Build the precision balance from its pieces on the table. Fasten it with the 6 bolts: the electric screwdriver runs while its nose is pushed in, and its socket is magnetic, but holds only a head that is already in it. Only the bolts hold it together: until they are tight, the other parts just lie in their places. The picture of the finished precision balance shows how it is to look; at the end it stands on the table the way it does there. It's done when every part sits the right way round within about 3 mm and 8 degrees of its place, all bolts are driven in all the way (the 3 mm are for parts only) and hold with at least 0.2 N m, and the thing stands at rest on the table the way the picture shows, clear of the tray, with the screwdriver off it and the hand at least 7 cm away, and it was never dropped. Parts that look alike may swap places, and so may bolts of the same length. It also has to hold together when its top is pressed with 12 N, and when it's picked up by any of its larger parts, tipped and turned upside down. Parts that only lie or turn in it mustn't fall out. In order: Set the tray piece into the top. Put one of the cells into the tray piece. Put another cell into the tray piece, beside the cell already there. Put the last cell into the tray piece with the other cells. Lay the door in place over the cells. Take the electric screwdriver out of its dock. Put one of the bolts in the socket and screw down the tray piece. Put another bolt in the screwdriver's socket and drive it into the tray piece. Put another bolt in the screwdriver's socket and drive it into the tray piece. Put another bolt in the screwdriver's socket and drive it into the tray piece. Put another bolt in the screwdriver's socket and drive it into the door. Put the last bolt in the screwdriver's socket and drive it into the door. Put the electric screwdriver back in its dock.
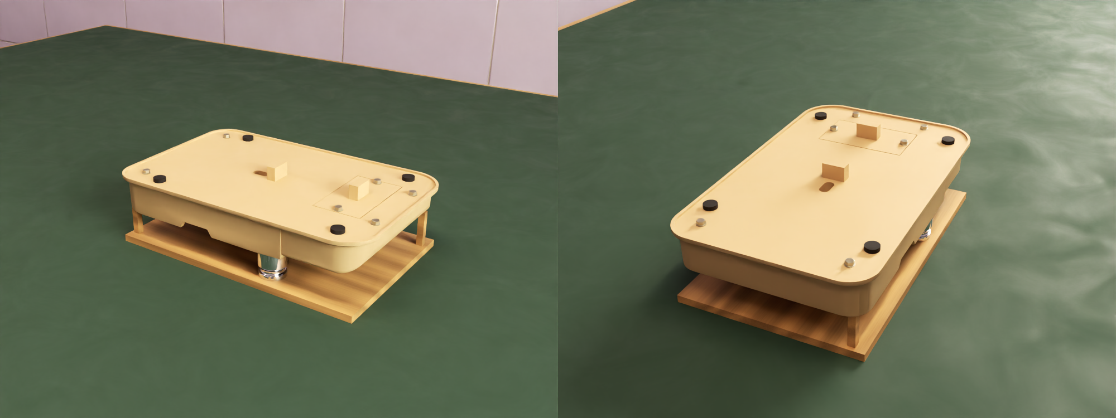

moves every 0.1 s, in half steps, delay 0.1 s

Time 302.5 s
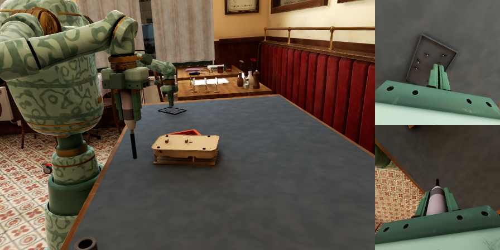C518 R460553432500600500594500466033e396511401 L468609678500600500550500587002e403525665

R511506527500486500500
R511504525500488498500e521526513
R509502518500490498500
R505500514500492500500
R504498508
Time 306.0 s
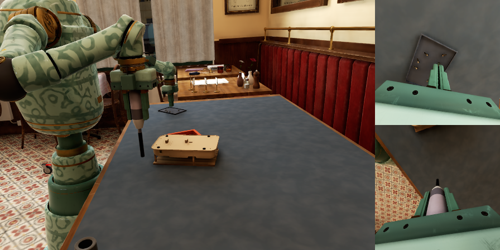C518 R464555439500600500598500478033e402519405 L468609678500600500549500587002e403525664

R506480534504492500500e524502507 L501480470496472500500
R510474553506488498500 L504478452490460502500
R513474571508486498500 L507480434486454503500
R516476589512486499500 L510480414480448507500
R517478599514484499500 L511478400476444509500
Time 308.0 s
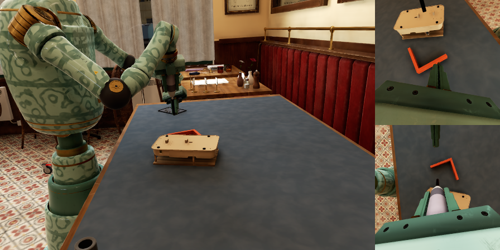C518 R481555529499594534598493520033e444541460 L479592572499565424408529526002e416539648

L511496390482470535500
L508498404487476529500
L506498420491482524500
L501500438495488516500
L500502456500492508500
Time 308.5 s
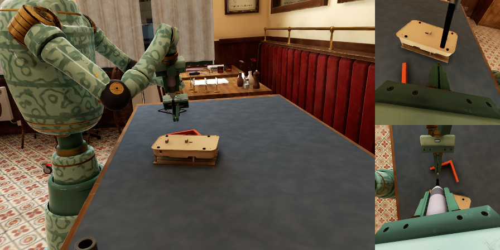C518 R481557531499594535598493520033e443543463 L481592547500554416400502502002e423545635

L499500476500496504500
hold
L500500500
hold
hold
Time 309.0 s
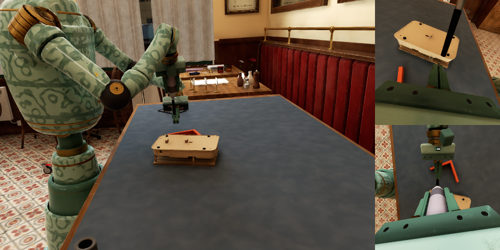C518 R481557531499594535598493520033e443543463 L482592542500554416400499499002e425546631

L498498500
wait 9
R500504500
R502510500
R502514500e489516514
R502514502
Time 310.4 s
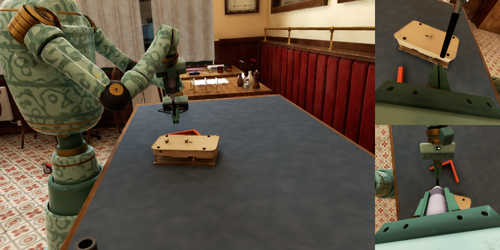C518 R481558531499594535598493520033e443544463 L481592542500554416400499499002e425546631

R500512506
R500510504
R500506502
R500502500
R500500500
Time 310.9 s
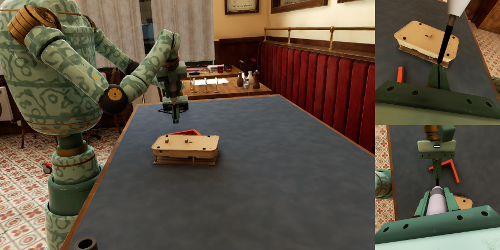C518 R482562531499594535598493520033e440547466 L481592542500554416400499499002e425546631

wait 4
R498498500
R498498502
R496500502
R496500502
R498502500
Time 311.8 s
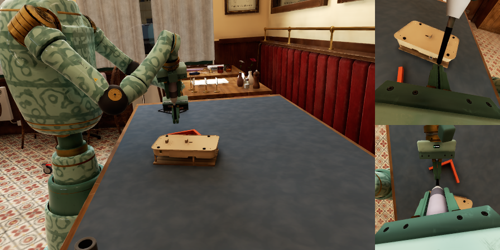C518 R482562532499594535598493520033e440547466 L481592542500554416400499499002e425546631

hold
R500500498
R500500498
R502500500
R502500502
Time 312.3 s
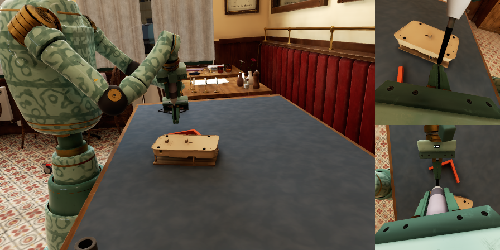C518 R482562532499594535598493520033e440548466 L481592542500554416400499499002e425546631

R500498502
R498498502
R496498502500514504500
R496500500499542514500
R498500500501564524500
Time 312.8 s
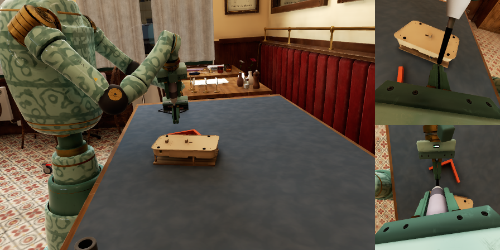C518 R482562532499594535598495517033e440547466 L481592542500554416400499499002e425546631

R500500498501572528500
R500498500499572528500
R500500500499574526500
R500498500501574528500
R500498498501574528500
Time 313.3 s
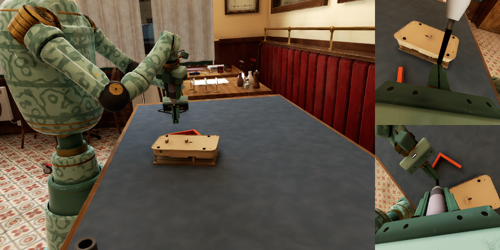C518 R482563532499594535587518453033e443543461 L481592542500554416400499499001e425546631

R500498500499558522500
R500498500500530510500
hold
hold
R498496500500500500500
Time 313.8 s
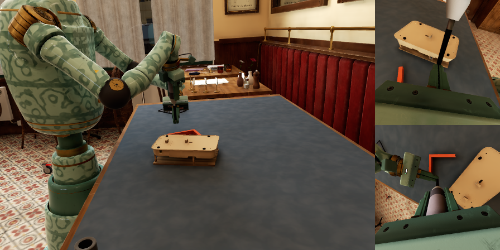C518 R482563531499594535557529423033e444541458 L481592542500554416400499499001e425546631

hold
hold
hold
hold
hold
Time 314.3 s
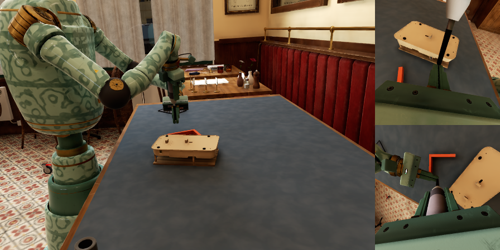C518 R482563531499594535557529423033e444541458 L481592542500554416400499499001e425546631

hold
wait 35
L500500500500500498514
R500498500 L500500500500500498505
L498498500500500500500
R498498500 L498498500500500500505
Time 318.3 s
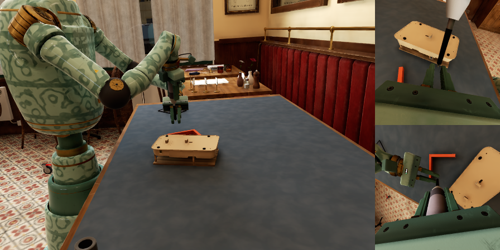C518 R482563532499594535557529423033e444541458 L482592542501554416400500499010e425546631

hold
hold
R498496500
R498496498
L500498502
R500496500 L500498506
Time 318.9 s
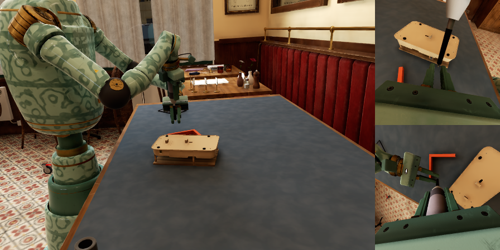C518 R482563531499594535557529423033e444541458 L481592542501554416400500499015e425546631

R500492498500498500500 L499496516500504496500
R502486492500496498500 L499492528503508488500
R511480480496492496500 L500492542505514480500
R520478465492486496500 L499494554505520470500
R533478447490478494500 L499496566508528462500
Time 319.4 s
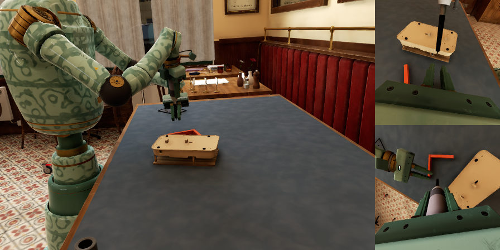C518 R484560528499594533561527425033e446539457 L482591550500556417401511508015e424545635

R543480432486472491500e513470479 L497500574514536455500
R552484418480468491500 L494504580518540451500
R560492411478466491500 L492508584520542451500
R566500407476464491500 L496508594524544453500
R564508409476464493500 L497508602528546457500
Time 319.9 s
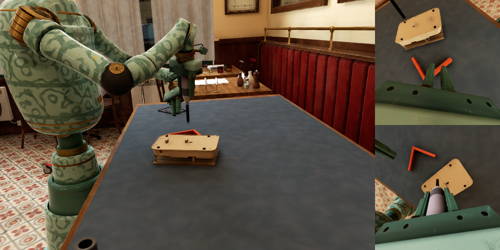C518 R498557508499598518582511443033e450530451 L481592571500568427424547544015e419541645

R560514415480466495500 L499508608530548459500
R554518426484470495500 L499512610532550461500
R543522442486476495500 L499516614532552465500
R530524459490482496500 L496516618534552468500
R517518475494490498500 L498516618533554472500
